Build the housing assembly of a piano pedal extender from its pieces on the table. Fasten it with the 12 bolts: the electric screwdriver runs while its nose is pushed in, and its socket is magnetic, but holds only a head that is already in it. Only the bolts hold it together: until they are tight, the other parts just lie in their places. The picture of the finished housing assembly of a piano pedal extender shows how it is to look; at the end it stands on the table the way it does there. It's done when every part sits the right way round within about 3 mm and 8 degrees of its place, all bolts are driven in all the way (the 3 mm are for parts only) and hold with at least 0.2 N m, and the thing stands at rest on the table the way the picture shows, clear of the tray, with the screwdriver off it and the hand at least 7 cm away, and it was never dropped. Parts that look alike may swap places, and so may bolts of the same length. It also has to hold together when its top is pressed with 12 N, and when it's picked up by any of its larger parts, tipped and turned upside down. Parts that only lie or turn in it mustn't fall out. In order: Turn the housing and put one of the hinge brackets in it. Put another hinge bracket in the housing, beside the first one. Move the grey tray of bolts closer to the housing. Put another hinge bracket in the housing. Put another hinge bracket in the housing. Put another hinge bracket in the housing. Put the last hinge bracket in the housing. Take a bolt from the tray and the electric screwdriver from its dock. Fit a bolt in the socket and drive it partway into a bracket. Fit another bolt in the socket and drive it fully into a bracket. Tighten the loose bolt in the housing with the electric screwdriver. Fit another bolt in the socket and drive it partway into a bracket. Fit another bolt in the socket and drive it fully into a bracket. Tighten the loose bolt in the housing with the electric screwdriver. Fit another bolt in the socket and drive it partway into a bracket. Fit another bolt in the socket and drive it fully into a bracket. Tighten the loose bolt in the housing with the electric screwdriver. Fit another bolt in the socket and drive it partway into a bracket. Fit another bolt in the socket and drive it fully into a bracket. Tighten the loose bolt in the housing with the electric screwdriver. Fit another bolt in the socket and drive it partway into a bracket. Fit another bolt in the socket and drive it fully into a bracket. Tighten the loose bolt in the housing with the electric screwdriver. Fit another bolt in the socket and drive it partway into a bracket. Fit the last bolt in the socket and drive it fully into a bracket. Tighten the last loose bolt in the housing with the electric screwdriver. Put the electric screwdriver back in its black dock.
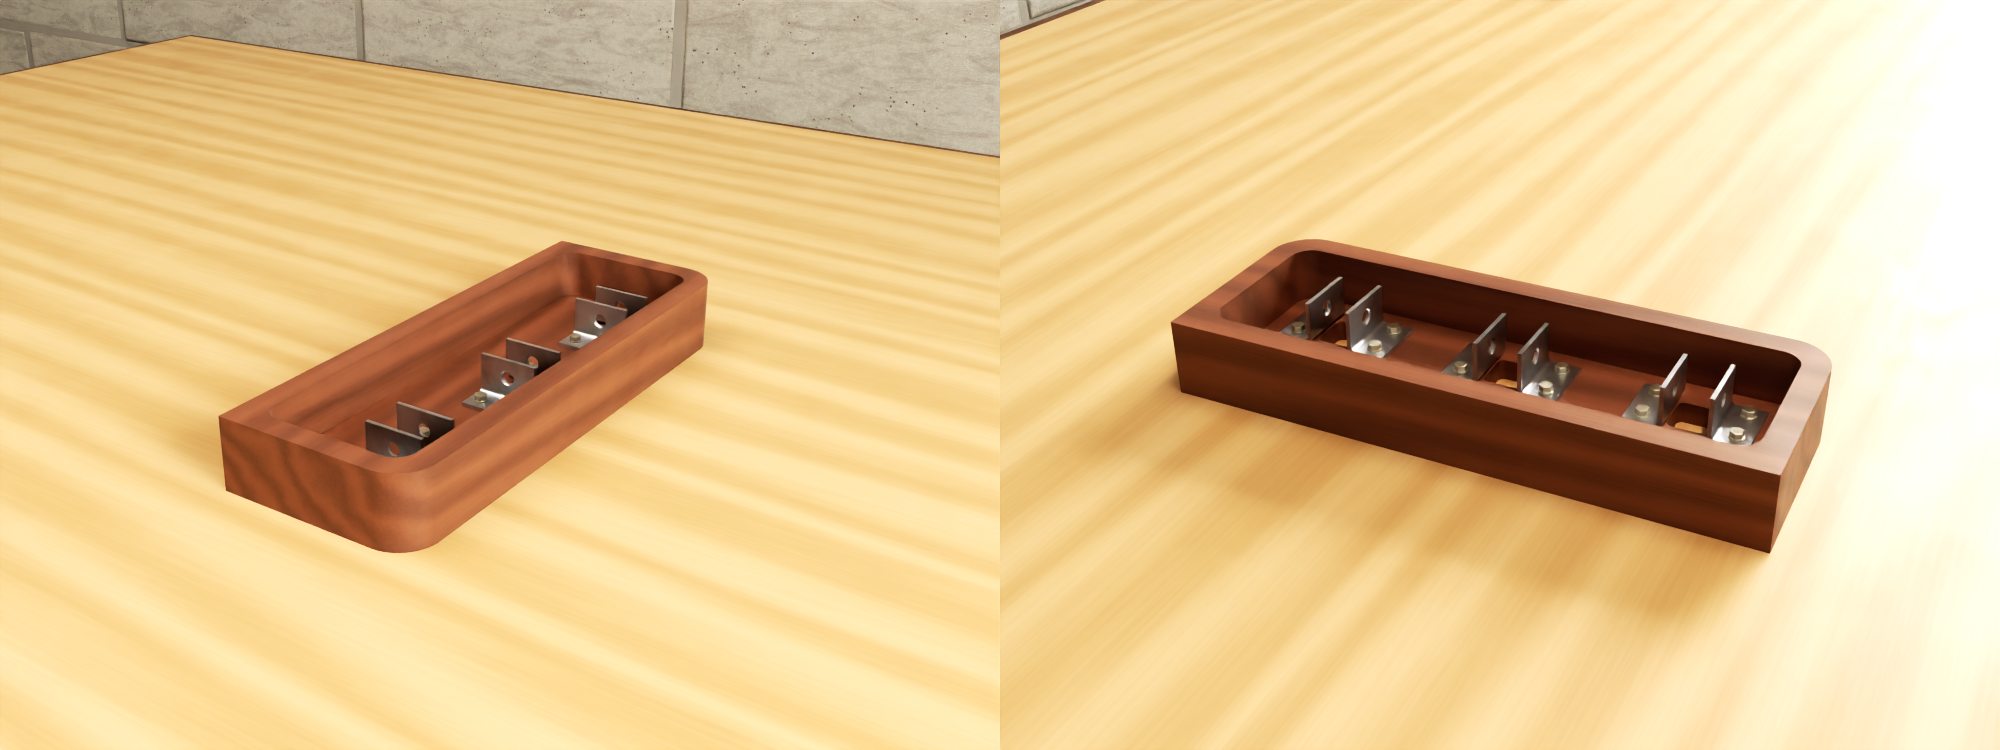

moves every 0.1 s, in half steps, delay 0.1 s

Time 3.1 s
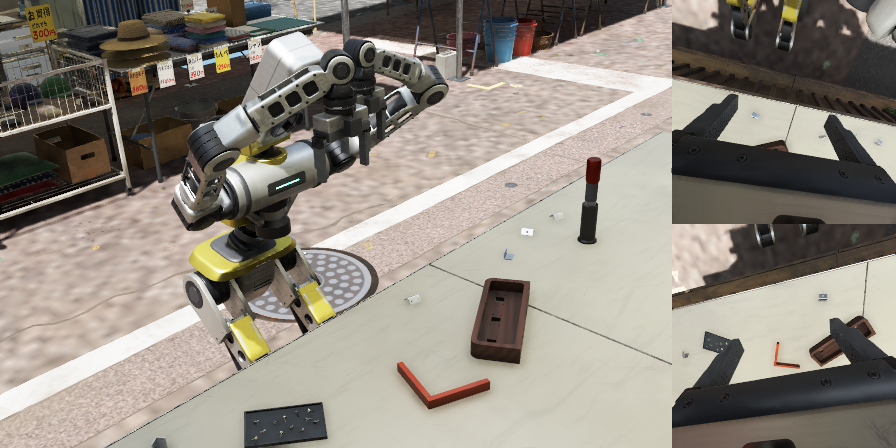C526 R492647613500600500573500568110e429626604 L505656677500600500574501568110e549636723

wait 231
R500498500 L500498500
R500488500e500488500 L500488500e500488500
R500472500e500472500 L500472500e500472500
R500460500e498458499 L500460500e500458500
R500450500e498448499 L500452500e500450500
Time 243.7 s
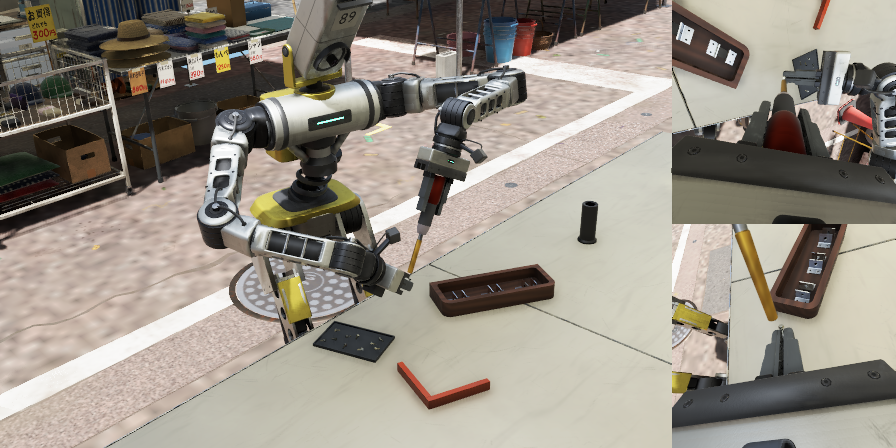C526 R523712606558562553568500426002e426668607 L536676620467588466422454458035e594633698

L500498500
hold
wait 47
L501500498
L502504492
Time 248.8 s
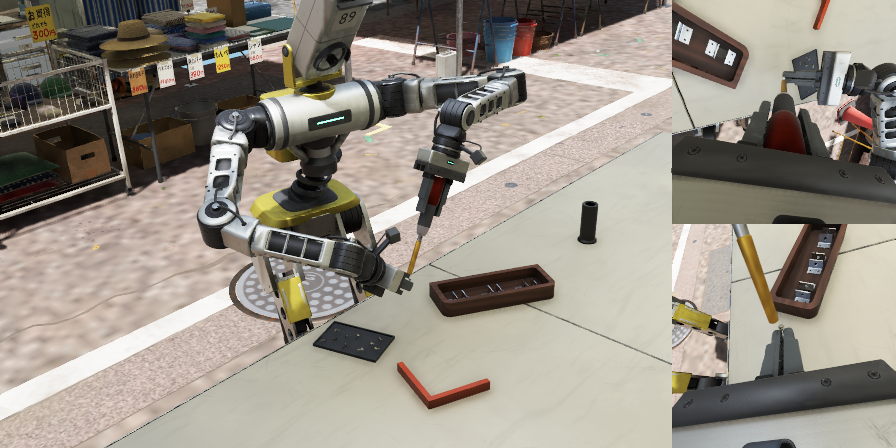C526 R523712606558562553568500426002e426668607 L536677620467588466422454458035e594633698

L503508490
R500498500 L501506494
R500498500
L499504497
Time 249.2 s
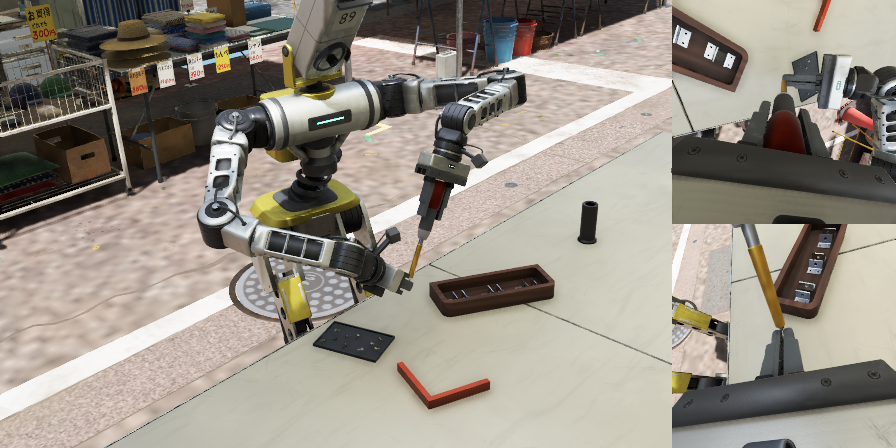C526 R523712606558562553568500426002e426668607 L536678618466588466422454458035e594634697

L499506497
hold
hold
hold
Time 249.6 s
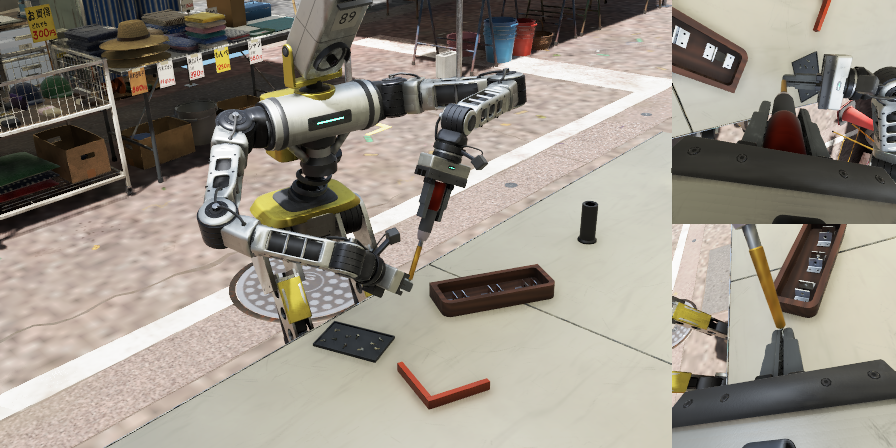C526 R523713605557563553567500426002e426668607 L536679618466588466422454458035e593634697

hold
L498502499
hold
hold
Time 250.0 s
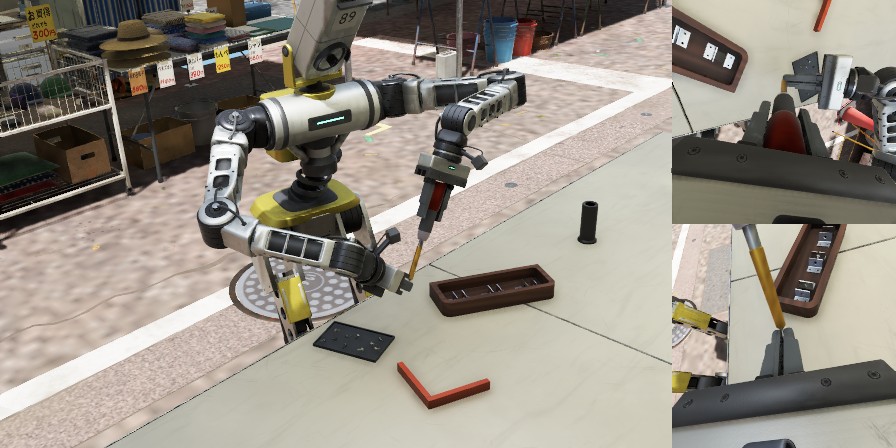C526 R523712605557563553568500426002e426668607 L536679618466588466422454458035e593634697

hold
hold
hold
hold
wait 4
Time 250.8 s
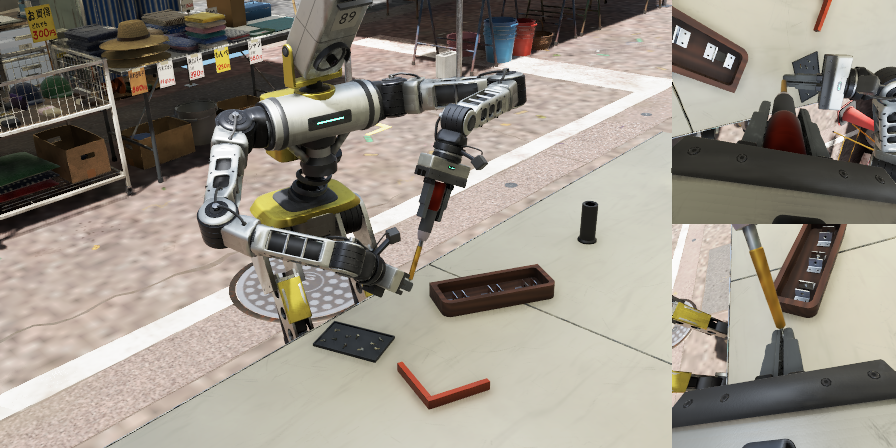C526 R523712605557563553568500426002e426668607 L536679618466588466422454458035e593634697

L498502499498500499500
L498502499496508495500
L498502499492518494500
L500502500496506498500
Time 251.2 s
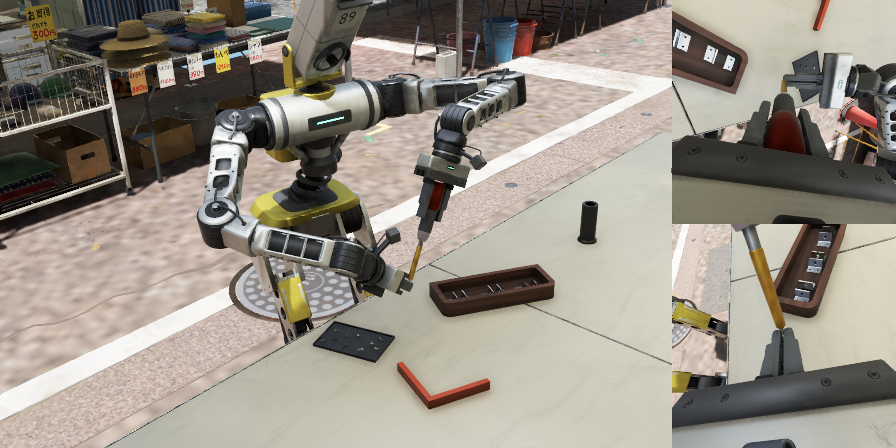C526 R523712605557563553568500426002e426668607 L536679618467588466418455464035e593634697

L498500499503484506500
L498500499509474509500
L496500498511472510500
L498500499507480508500
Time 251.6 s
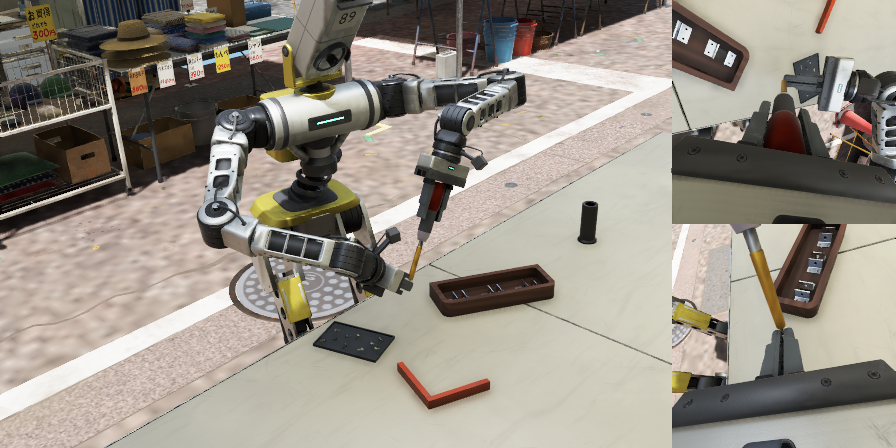C526 R523712605557563553568500426002e426668607 L536679618467588466425454452035e593634697

L498500499
hold
hold
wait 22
R500502500500500500512
